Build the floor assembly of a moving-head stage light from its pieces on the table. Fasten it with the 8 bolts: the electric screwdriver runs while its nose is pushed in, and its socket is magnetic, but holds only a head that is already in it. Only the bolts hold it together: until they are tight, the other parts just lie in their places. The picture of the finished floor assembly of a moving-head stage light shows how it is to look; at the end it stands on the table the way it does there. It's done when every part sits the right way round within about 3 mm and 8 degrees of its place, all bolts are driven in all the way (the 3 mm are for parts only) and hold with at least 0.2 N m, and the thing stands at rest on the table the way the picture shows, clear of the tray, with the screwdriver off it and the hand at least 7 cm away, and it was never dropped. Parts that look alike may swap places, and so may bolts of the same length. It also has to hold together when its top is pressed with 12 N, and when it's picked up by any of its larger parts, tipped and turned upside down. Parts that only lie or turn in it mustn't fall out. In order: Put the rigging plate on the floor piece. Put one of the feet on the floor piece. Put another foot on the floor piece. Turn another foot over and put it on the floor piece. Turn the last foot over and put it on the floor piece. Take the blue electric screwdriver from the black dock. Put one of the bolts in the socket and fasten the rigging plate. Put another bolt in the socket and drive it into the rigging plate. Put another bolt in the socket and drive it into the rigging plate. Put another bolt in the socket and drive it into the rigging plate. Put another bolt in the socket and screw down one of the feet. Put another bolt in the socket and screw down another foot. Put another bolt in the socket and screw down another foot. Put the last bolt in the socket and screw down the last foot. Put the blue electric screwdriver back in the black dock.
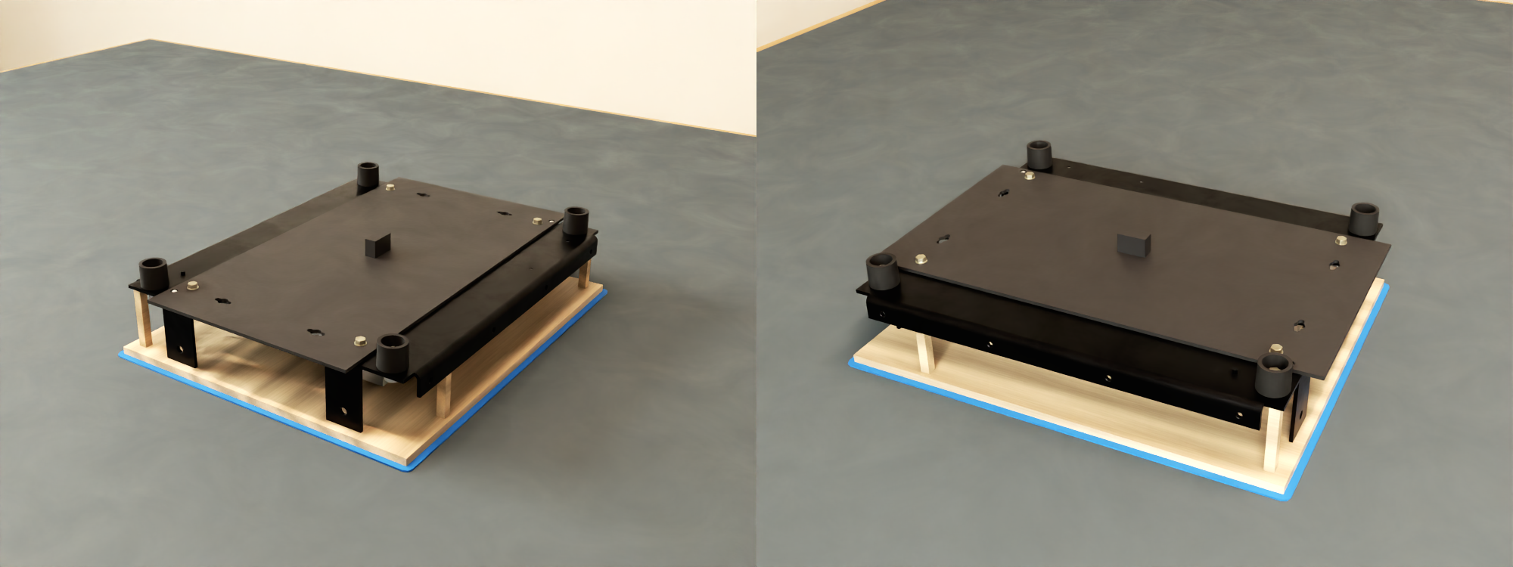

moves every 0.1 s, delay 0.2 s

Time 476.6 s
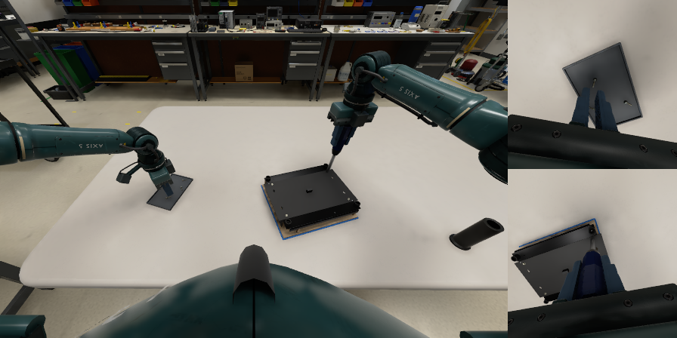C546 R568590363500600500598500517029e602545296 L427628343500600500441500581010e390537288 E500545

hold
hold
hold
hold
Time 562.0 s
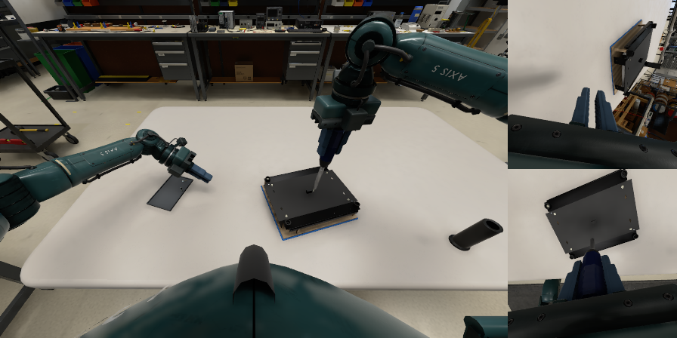C546 R548572330500600500598500518029e609534290 L462618347576564487562424482010e394563287 E500545

R545510492 L487505508480473518500
R541511493 L486505507482472518500
R535511494 L486504507483470518500
R527510496 L487504507485469517500
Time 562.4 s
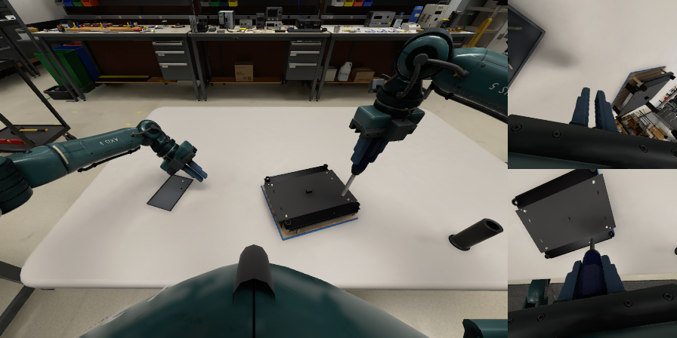C546 R568576327500600500598500517029e621537277 L456620351560579489578445531010e395556290 E500545

R518508497 L486505508486469517500
R510504498 L485505507488468517500
R504501499 L486505507490467517500
L486505507492466516500
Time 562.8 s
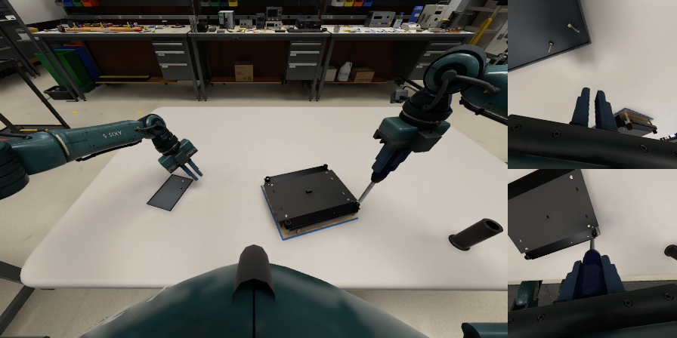C546 R580581325500600500598500518029e627540268 L451622354542591493564477573010e397550293 E500545

L485505507493465516500e511486508
L485505507495466515500
L486504508498467515500
L487506507499471513500
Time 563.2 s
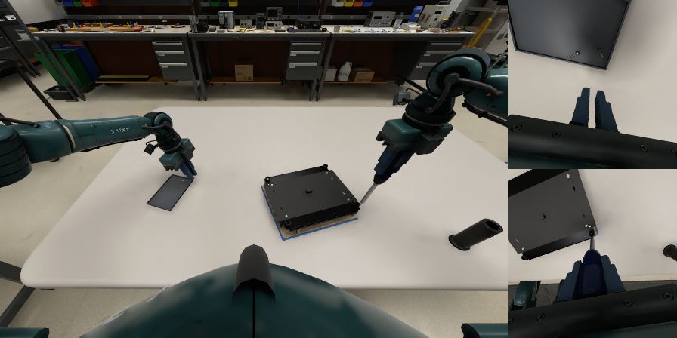C546 R581582324500600500598500518029e627540267 L445624357522598496523499597010e401545296 E500545

L489506506500476510500
L490507505500484506500
L492506505501492503500
L495505503500497502500
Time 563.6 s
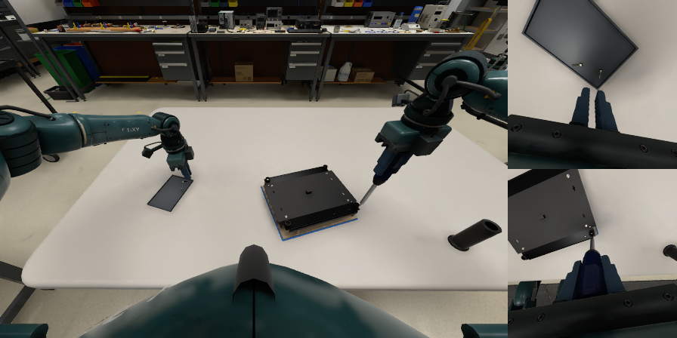C546 R581582324500600500598500517029e627540267 L439627361504600499480502598010e406543299 E500545

L497504501500499501500
hold
L499501500
hold
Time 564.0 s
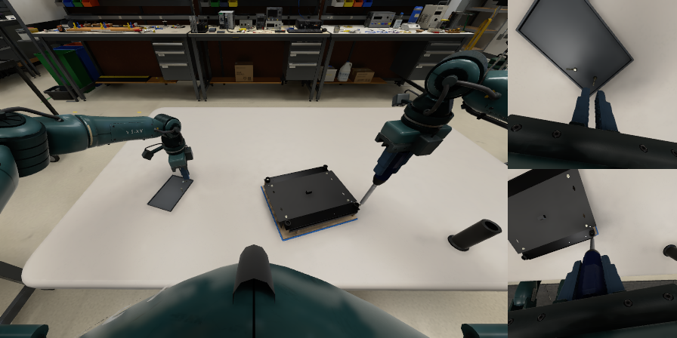C546 R581582324500600500598500517029e627540267 L437630362501600500472501596010e407544300 E500545

hold
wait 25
R500500501
R500501503
R499502504
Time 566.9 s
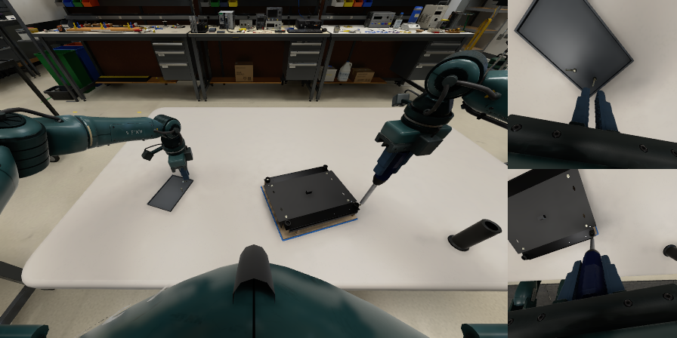C546 R581582324500600500598500517029e627540267 L437630362501600500472500596010e407544300 E500545

R499502505
R499502505
R500503503
R500503502
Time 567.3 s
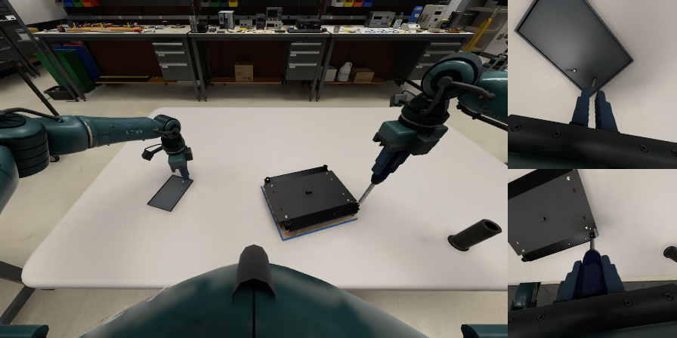C546 R581583326500600500598500517029e627540268 L437630362501600500472500596010e407544300 E500545

R501503501
R500503500
R500503500
R500502500
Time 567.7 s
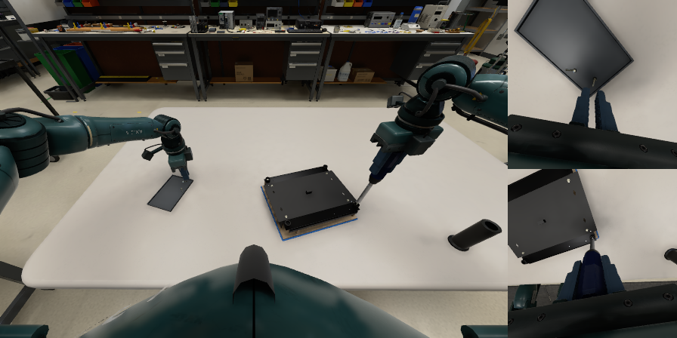C546 R581585327500600500598500518029e626541269 L437630362501600500472500596010e407544300 E500545

R500502500
R500502500
R500502500
R500502500
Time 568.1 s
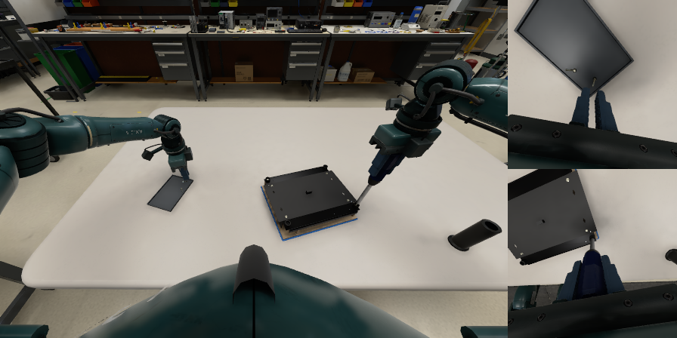C546 R581586327500600500598500517029e626541269 L437630362501600500472500596010e407544300 E500545

R499502500
R499502500
R499501500
R499501500
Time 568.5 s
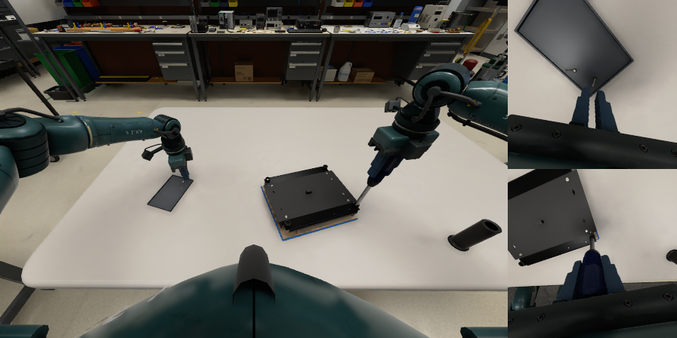C546 R581587327500600500598500517029e626542269 L437630362501600500472500596010e407544300 E500545

R500502500
R500499500
hold
hold
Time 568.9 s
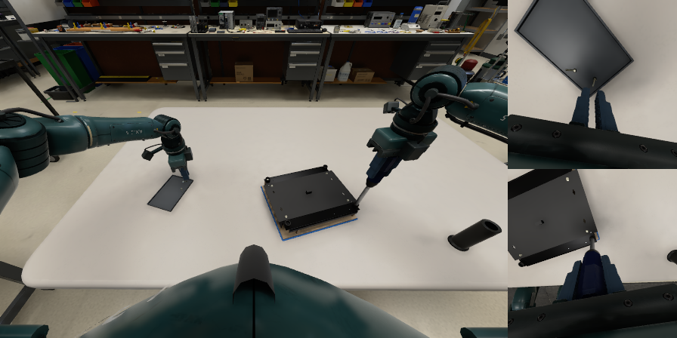C546 R580588327500600500598500518029e626542269 L437630362501600500472500596010e407544300 E500545

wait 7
R500500499
R500502499
R500504499
R501506499
hold
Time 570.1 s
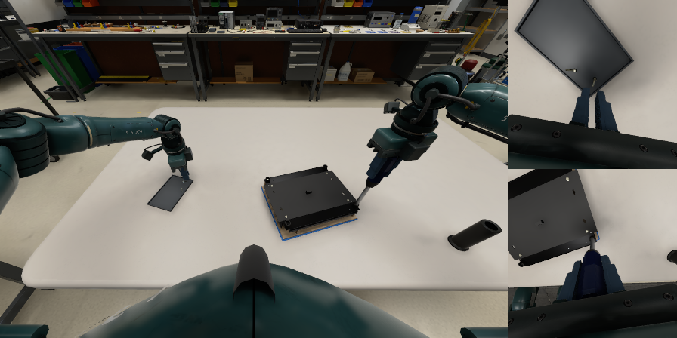C546 R580588327500600500598500517029e626542269 L437630362501600500472500596010e407544300 E500545

hold
hold
hold
R500504498
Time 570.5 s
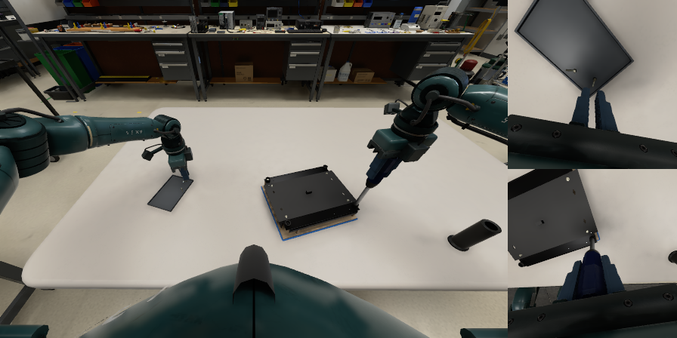C546 R580588327499600500598501517029e627542268 L437630362501600500472500596010e407544300 E500545

R501505497
hold
R501504499
R501504500
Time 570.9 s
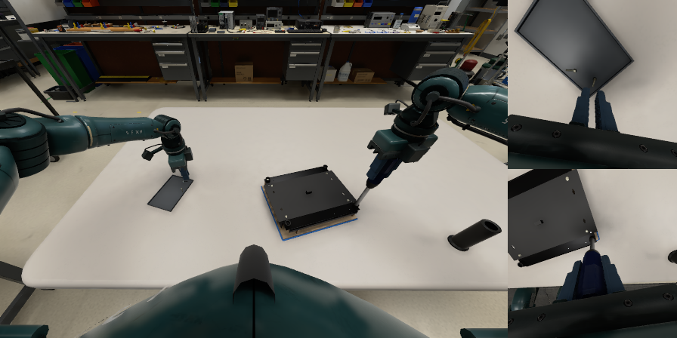C546 R581589327500600501598500517029e627542268 L437630362501600500472500596010e407544300 E500545

hold
R500505500
hold
hold
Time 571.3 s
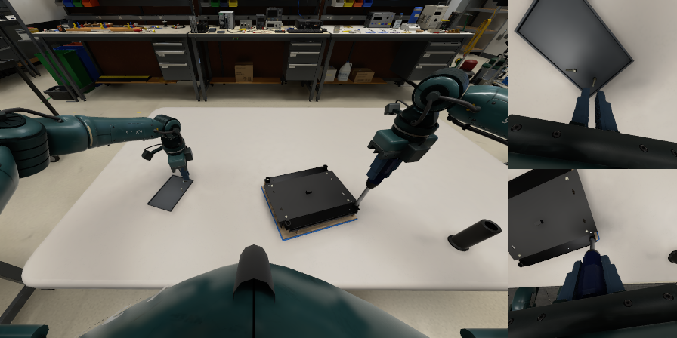C546 R581589327499600500598501517029e627542268 L437630362501600500472500596010e407544300 E500545

hold
hold
hold
hold
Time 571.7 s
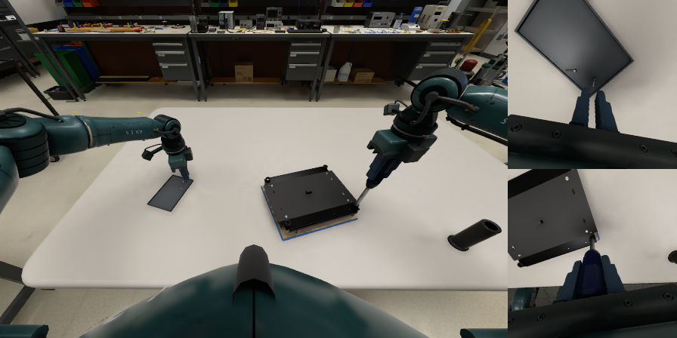C546 R581589327500600500598500517029e627542268 L437630362501600500472500596010e407544300 E500545

Re498522501
Le500500500
R501505499e499510500
hold
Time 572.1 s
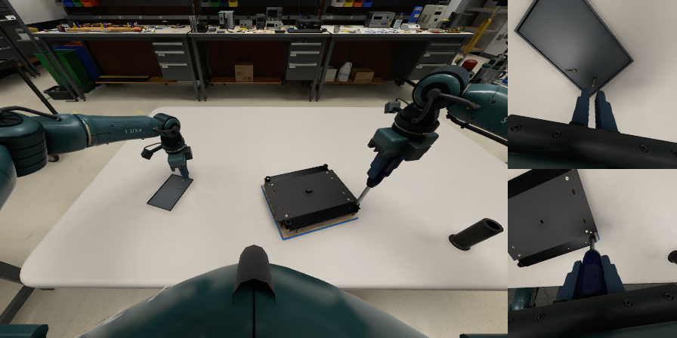C546 R581587327500600500598500517029e627543269 L437628362501600500472500596010e407542300 E500545

R500506499
hold
hold
hold
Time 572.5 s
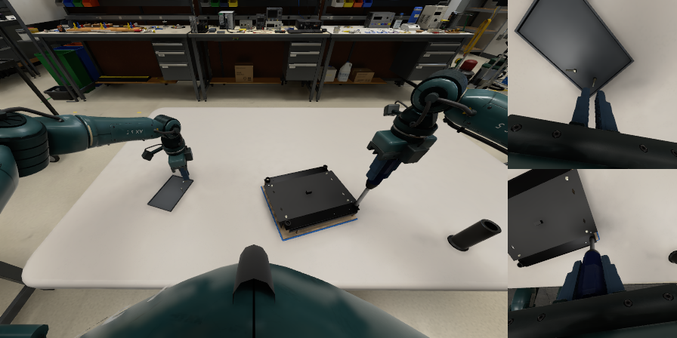C546 R581589327500600500598500517029e626548269 L437630362501600500472500596010e407544300 E500545

hold
hold
R501505499
R501506499
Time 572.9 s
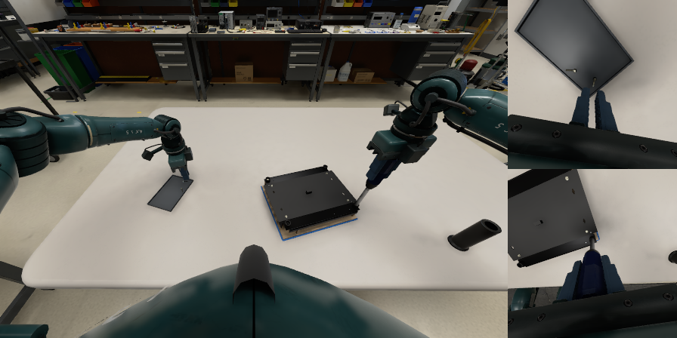C546 R581589327500600500598500517029e626548269 L437630362501600500472500596010e407544300 E500545

hold
R500506499
hold
R500507500
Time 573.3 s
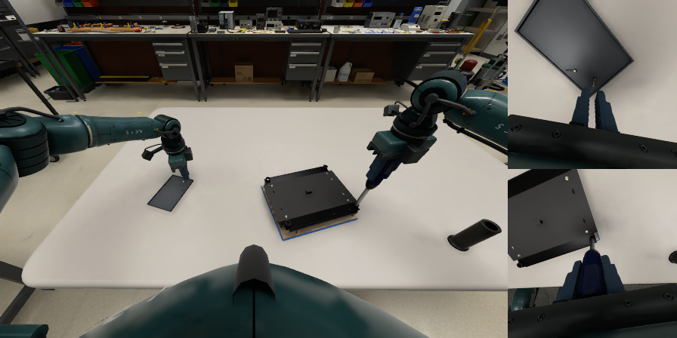C546 R581590327499600501598501517029e626548269 L437630362501600500472500596010e407544300 E500545

hold
hold
hold
hold
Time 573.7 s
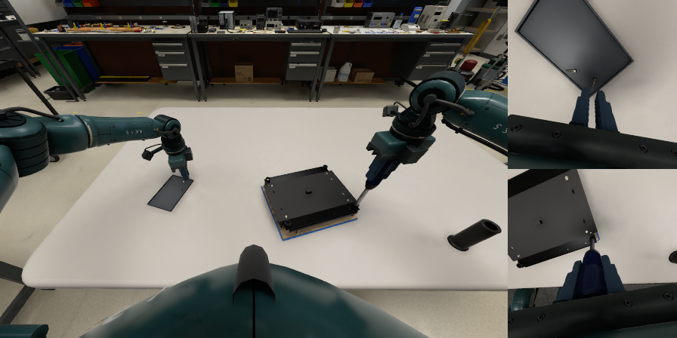C546 R581590327500600500598500517029e626548269 L437630362501600500472500596010e407544300 E500545

R501507499
hold
hold
hold
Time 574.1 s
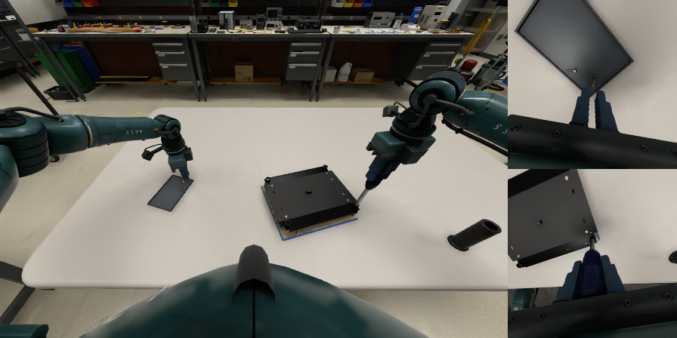C546 R581590327499600500598500517029e626548269 L437630362501600500472500596010e407544300 E500545

hold
hold
hold
hold
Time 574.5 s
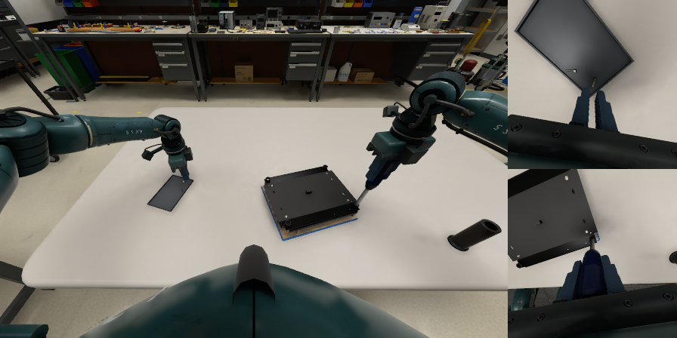C546 R581590327499600500598501517029e626548269 L437630362501600500472500596010e407544300 E500545

R500507499
hold
hold
hold
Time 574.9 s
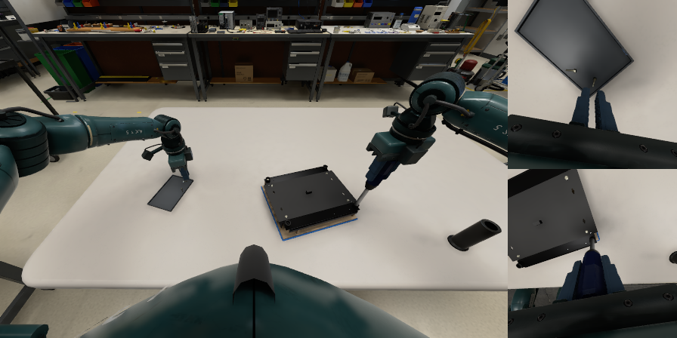C546 R581590327500600501598500517029e626548269 L437630362501600500472500596010e407544300 E500545

hold
hold
hold
R501507499
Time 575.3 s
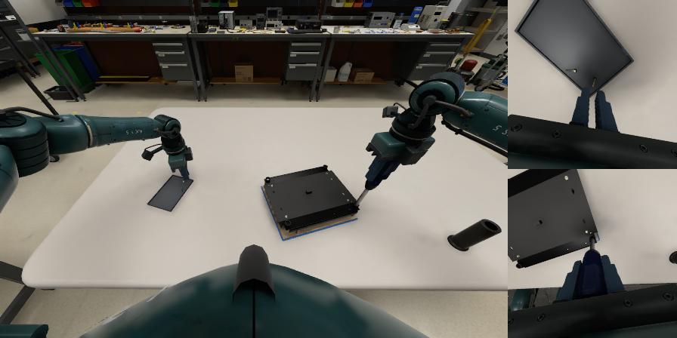C546 R581590327500600501598500517029e626548269 L437630362501600500472500596010e407544300 E500545

hold
hold
hold
hold
